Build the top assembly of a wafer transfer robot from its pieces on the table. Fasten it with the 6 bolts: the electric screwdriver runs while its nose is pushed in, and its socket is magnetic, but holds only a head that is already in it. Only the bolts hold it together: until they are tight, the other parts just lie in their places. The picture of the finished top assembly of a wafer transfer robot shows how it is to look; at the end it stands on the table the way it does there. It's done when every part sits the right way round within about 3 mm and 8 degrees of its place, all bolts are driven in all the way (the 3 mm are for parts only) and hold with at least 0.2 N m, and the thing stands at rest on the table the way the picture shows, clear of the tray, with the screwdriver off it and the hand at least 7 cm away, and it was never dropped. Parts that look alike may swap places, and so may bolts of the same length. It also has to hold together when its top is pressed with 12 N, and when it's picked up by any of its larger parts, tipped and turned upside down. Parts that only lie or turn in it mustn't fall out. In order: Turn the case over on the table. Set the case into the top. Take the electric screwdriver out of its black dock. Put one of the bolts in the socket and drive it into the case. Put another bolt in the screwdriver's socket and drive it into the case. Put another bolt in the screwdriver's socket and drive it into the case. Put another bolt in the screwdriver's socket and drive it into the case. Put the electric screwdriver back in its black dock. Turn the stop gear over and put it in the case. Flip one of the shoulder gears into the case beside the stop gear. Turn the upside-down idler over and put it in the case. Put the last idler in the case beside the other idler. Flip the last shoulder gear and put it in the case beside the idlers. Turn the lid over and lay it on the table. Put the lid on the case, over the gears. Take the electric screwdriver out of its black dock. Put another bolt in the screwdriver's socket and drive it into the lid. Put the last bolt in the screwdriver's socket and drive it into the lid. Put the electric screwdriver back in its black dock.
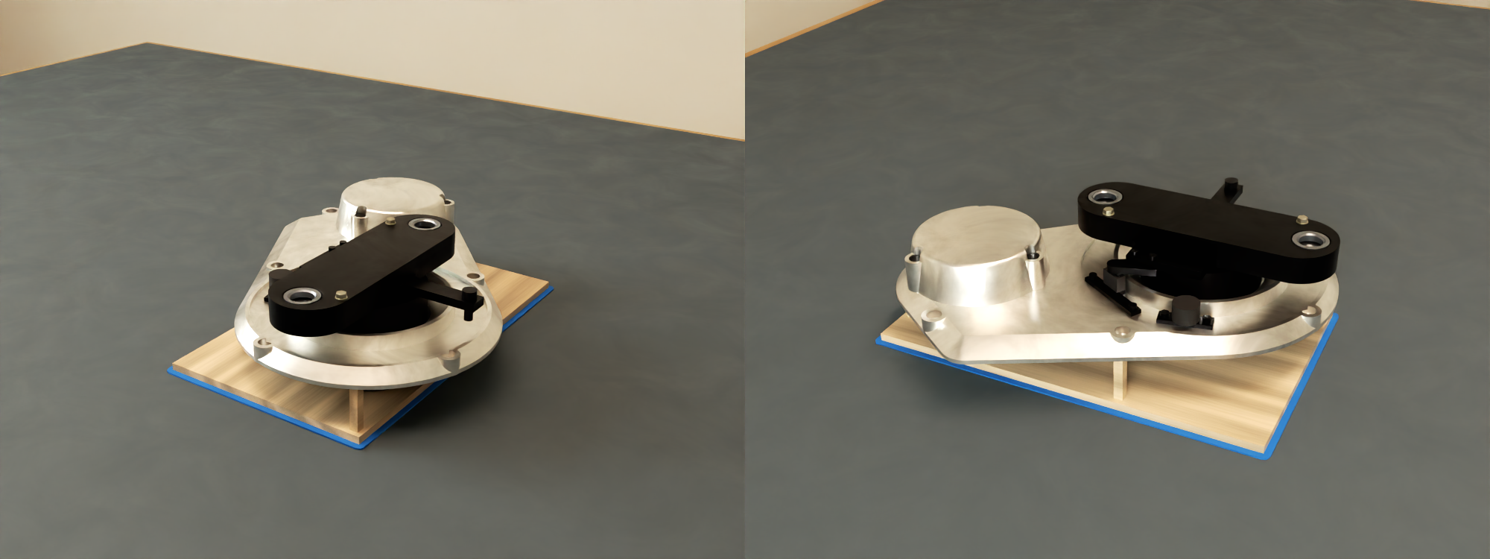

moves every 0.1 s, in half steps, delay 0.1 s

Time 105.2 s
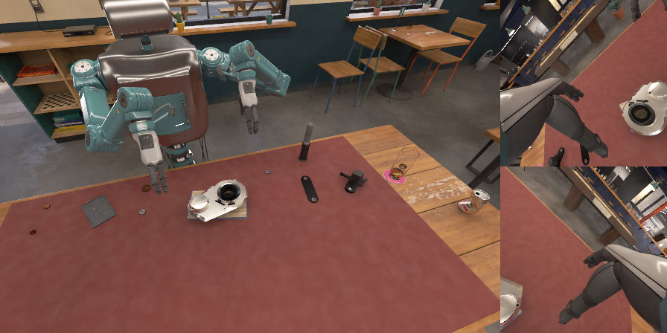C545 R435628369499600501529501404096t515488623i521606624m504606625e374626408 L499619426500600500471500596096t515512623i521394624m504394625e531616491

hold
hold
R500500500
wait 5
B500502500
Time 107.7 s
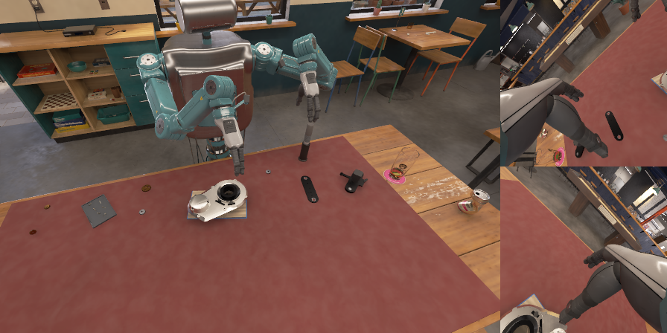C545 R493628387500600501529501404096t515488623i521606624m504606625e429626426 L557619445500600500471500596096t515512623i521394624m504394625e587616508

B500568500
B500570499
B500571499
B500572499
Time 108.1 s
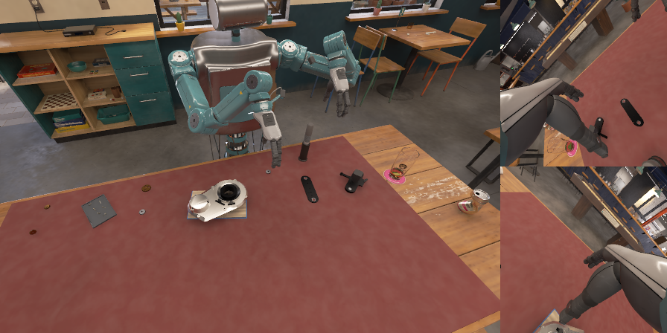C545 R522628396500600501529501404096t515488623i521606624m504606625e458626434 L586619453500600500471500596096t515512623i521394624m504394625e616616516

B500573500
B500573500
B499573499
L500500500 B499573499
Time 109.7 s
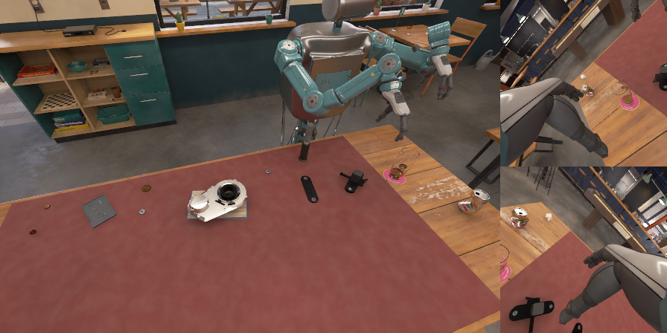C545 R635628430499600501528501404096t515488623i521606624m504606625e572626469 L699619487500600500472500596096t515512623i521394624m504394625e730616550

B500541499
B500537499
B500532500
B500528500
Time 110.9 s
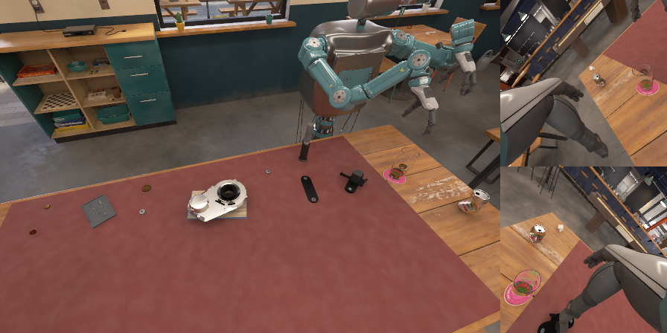C545 R662628438500600501528501404096t515488623i521606624m504606625e602626478 L726619495500600500472500596096t515512623i521394624m504394625e760616559

hold
hold
hold
hold
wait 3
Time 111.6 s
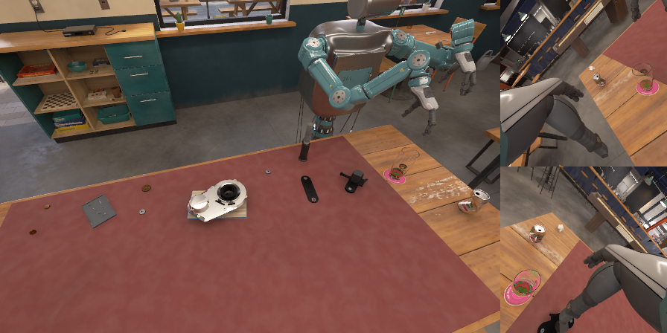C545 R662628438500600501528501404096t515488623i521606624m504606625e602626478 L726619495500600500472500596096t515512623i521394624m504394625e760616559

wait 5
Ri499500500m500495500
Ri497500500m500471496
Ri495500500m501446477
Ri495500500m502446460
Rm502467455
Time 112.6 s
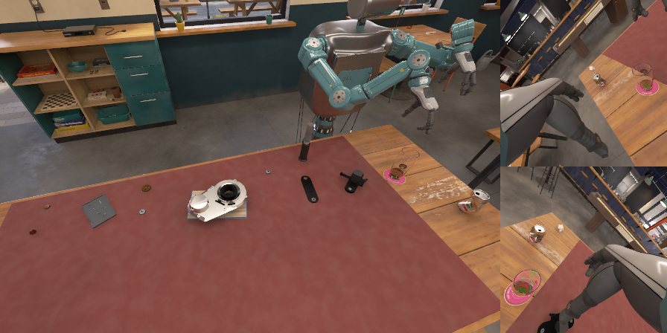C545 R662628438500600501528501404082t515488623i517605624m505564614e602626478 L726619495500600500472500596096t515512623i521394624m504394625e760616559

Rm501488470
hold
Rm500500496
hold
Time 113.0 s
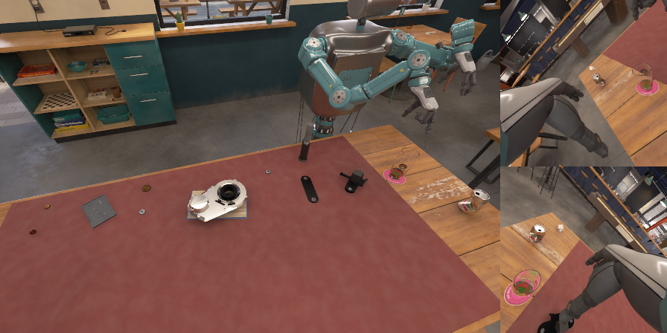C545 R662628438500600501528501404072t515488623i515605624m506544575e602626478 L726619495500600500472500596096t515512623i521394624m504394625e760616559

Rm500500499
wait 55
Ri500497501
R500488500500502500500t500501501i500495502
R500468500500504500500t500501500i500496501e497468486
R496442502500508500500t500505501i500495501e492438475
R492422501500514500500t500507501e481406468
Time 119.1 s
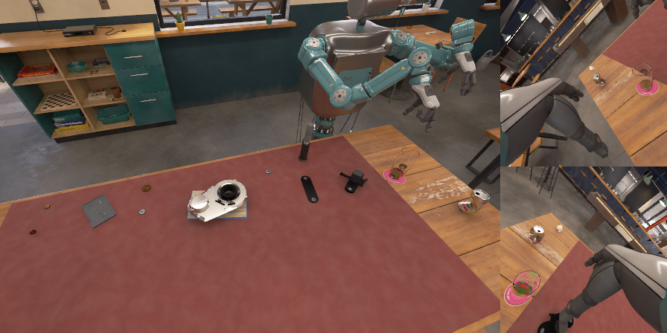C545 R662625438500600501527501404069t515488623i515601625m506543574e602623477 L726619495500600500472500596096t515512623i521394624m504394625e760616559

R486406503500518500500i500494500e467378467
R475400506500520500500t500506501e458364474
R457414506500520500500t500509501i500496500e445378483
R435438507502520498500t500507501e429404490
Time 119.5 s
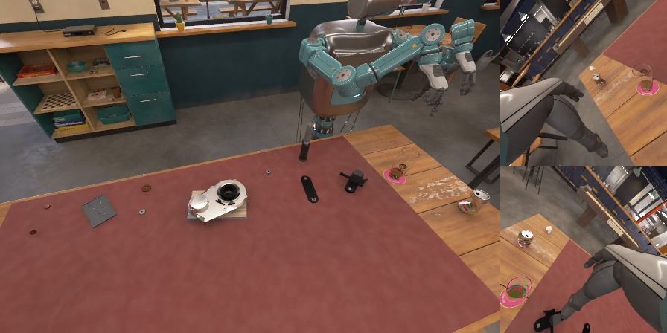C545 R659606439499600500515500401059t515495624i515595625m506543574e596600471 L726619495500600500472500596096t515512623i521394624m504394625e760616559

R421480507502522498500t500502501i500493501m500500499e416444491 Le500502498
R417524509500522500500t500510501i500482501m500500497e412482491
R427562508502520500500t500515501i501478500e416506493
R441576507502518500500t501522500i502477498m500500497e426504498
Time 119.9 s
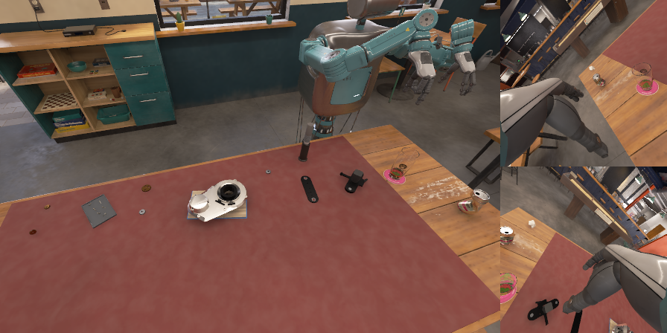C545 R643601440500600500499500400048t515502626i515587626m506543573e579587468 L726619495500600500472500596096t515512623i521394624m504394625e760616559

R451590508502520500500t501519496i502482496m500500497e436502503
R455596504500520500500t501520494i501482494m500500497e445500505
R460598503500520500500t501521492i501487495m500500497e455496506
R463604507502520500500t499496500i498510503m500500505e467496505
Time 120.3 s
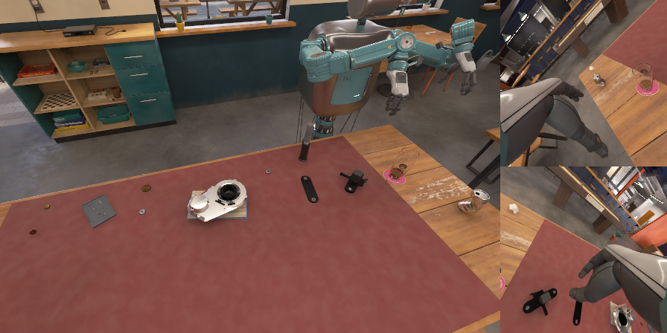C545 R632619441500600500484500401009t516527624i517560623m506543569e564587469 L726618495500600500472500596096t515512623i521394624m504394625e760615559

R467602505502520500500e480508502
R471600506500520500500t499489504i498511504
R474604504500520500500t499499501i499500500
R476606502500520500500t500507499i500493498m500500498e498554496
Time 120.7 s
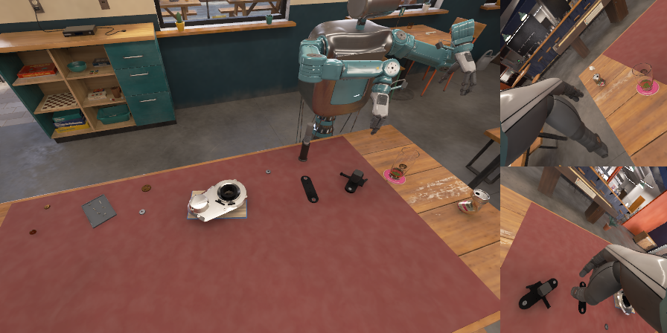C545 R625641443500600500470500405015t515526624i516569625m506543574e559590469 L726619495500600500472500596096t515512623i521394624m504394625e760616559

R480608502500520500500t500501500i500499500m500500501
R484608503500518500500m500500501
R488606503500518500500e514554499
R490604503500520500500
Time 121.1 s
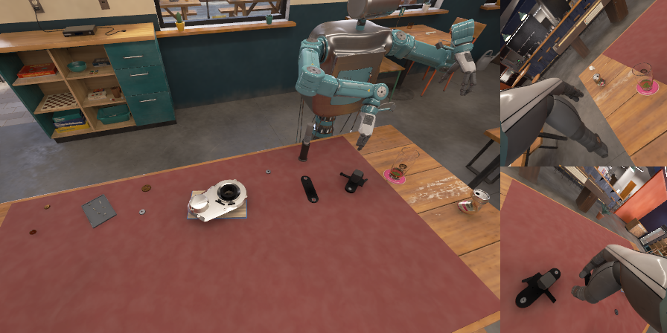C545 R620664443500600501456500410012t515528624i516566625m506543574e560602468 L726619495500600500472500596096t515512623i521394624m504394625e760616559

R492598501500520500500
R494592501500518500500
R494578501498514500500
R496558502498508500500e516528505
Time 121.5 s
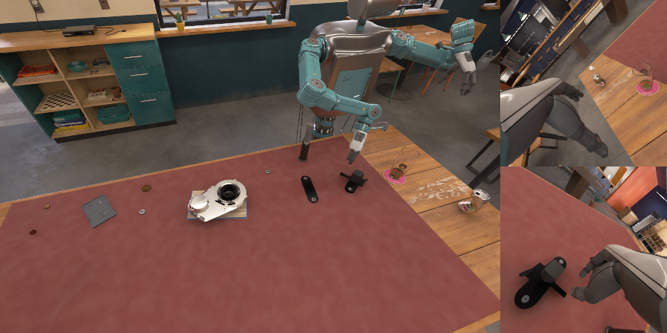C545 R618685444500600501444501417013t515527624i516567625m506543574e564614469 L726619495500600500472500596096t515512623i521394624m504394625e760616558

R498534500500504500500
hold
hold
hold
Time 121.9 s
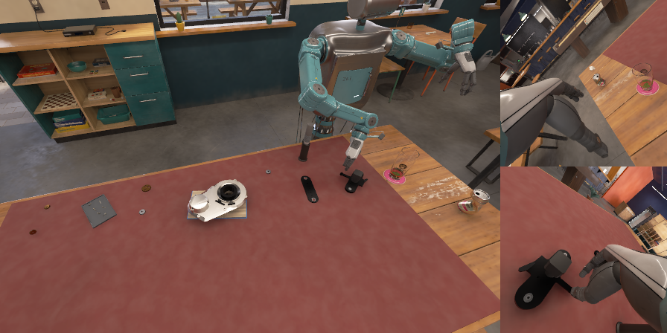C545 R618693444500600500441500420013t515527624i516567625m506543574e566618470 L726619495500600500472500596096t515512623i521394624m504394625e760616559

R500500500
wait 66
R500504500
R500520498
R498536496
R499550494
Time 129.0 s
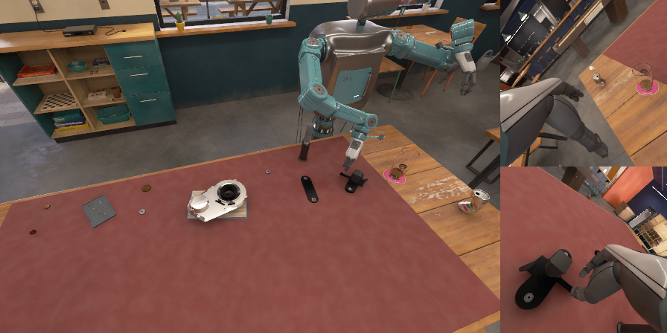C545 R618695444500600500441500420013t515527624i516567625m506543574e566619470 L726619495500600500472500596096t515512623i521394624m504394625e760616559

R500552496
R500544498
R500530500
hold
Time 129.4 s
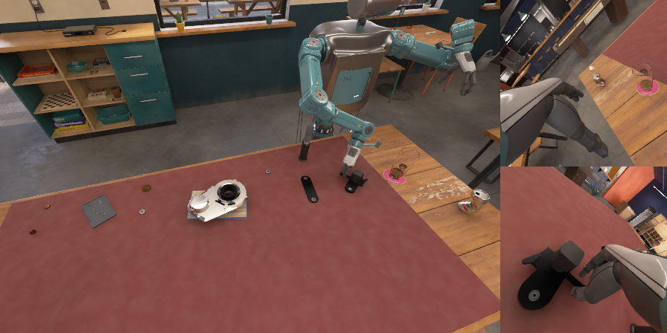C545 R618705443500600501441500420013t515527624i516567625m506543574e568625472 L726619495500600500472500596096t515512623i521394624m504394625e760616559

R500504502
R500500500
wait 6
Rt500501500i500499500
Rt500506499i500495499m500500499
Rt501512497i501488497m500500497
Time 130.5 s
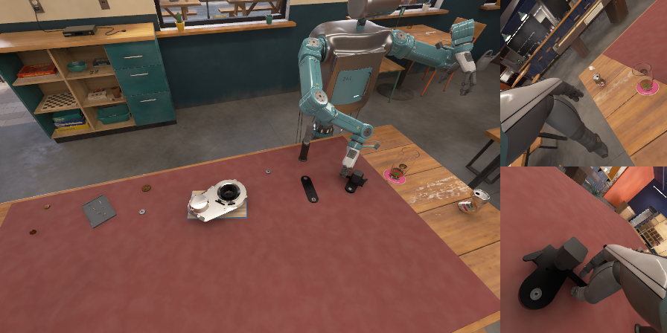C545 R618707443500600500441500420013t515527624i516567625m506543574e569626472 L726619495500600500472500596096t515512623i521394624m504394625e760616559

Rt501519494i502482494
Rt501515495i502486495m500500497
Rt501508498i501493498m500500497
Rt501511497i502489497m500500497
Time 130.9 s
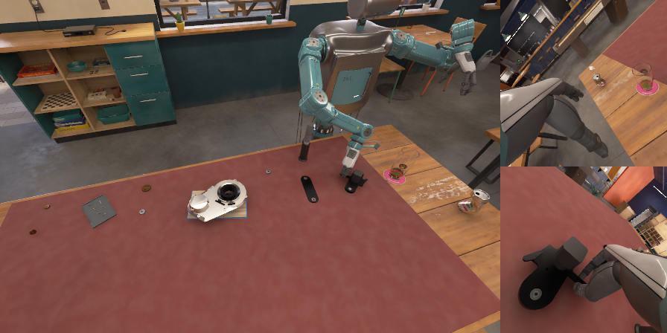C545 R618707443500600500441500420000t516536622i516558623m506543571e569626472 L726619495500600500472500596096t515512623i521394624m504394625e760616559

Rt502518493i503483493m500500497
Rm500500497
Rt502521492i503480492m500500497
Rt502520492m500500497
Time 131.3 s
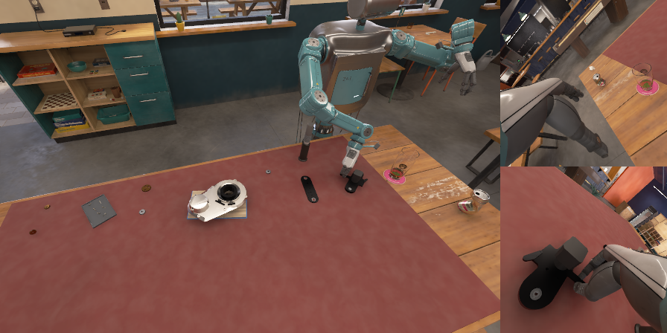C545 R618707443500600500441500420000t516536623i517558624m506543567e569626472 L726619495500600500472500596096t515512623i521394624m504394625e760616559

Rm500500497
hold
Rm500501498
hold
Rm500501499
hold
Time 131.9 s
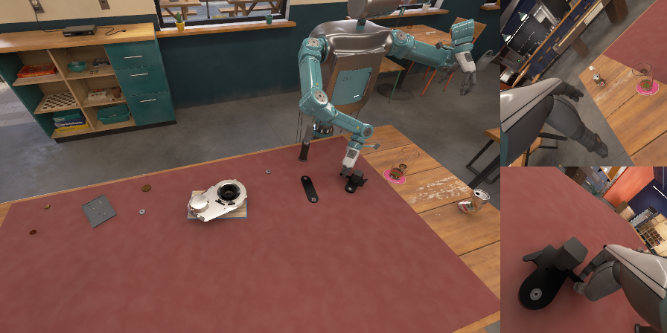C545 R618707443500600500441500420000t516536623i516558624m506545563e569626472 L726619495500600500472500596096t515512623i521394624m504394625e760616559

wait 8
R502490496502500498500i504480491
R505476492e499480494
R511460489504502496500
R515452485504502496500
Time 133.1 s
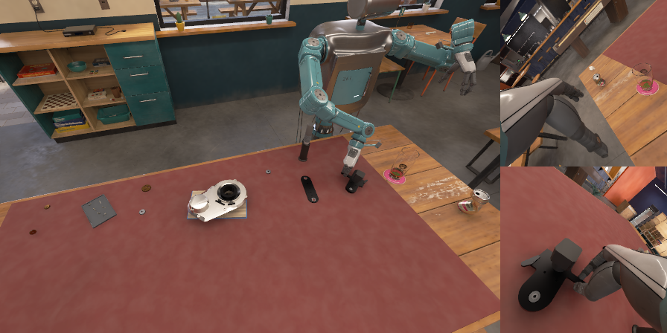C545 R618704442501600502441502420000t515536623i516558624m506545563e568624472 L726619495500600500472500596096t515512623i521394624m504394625e760616559

R522444480504502496500
R528444476504504498500
R532450473504504498500
R535458469502504498500
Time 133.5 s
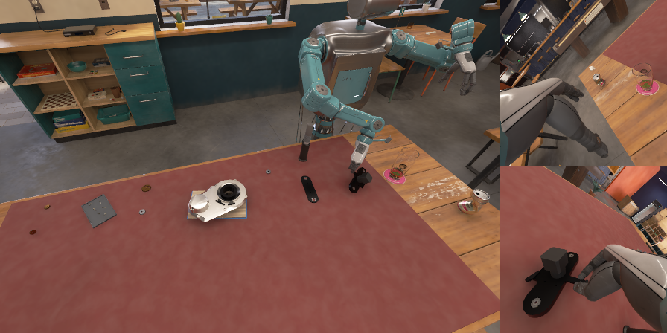C545 R624693438503600505439506421000t515536623i516558624m506545563e570619470 L726619495500600500472500596096t515512623i521394624m504394625e760616559

R537464465502506498500e541482495
R541470463502506498500
R543478462500504498500
R543492462500504498500t502516494
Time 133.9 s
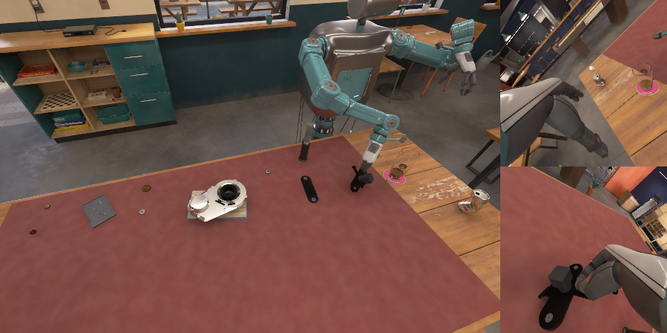C545 R632686430504600507436508424000t516542621i517551622m506545563e578616469 L726619495500600500472500596096t515512623i521394624m504394625e760616559

R543494464498506500500
R485502513500498500500
Rt502517493i503485493
hold
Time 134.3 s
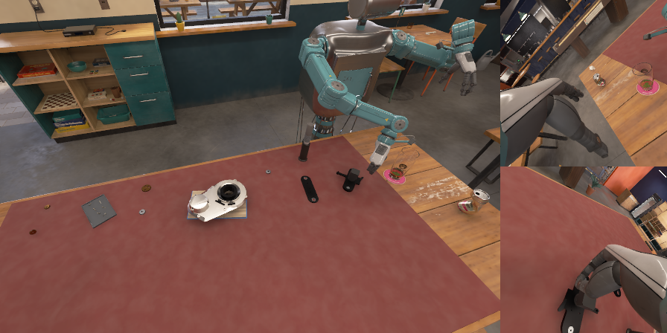C545 R634685428504600507435508424000t516543622i517552622m506545563e585616470 L727619495500600500472500596096t515512623i521394624m504394625e760616559

Ri503484493
hold
Rt502517492i503483492
Ri503482492
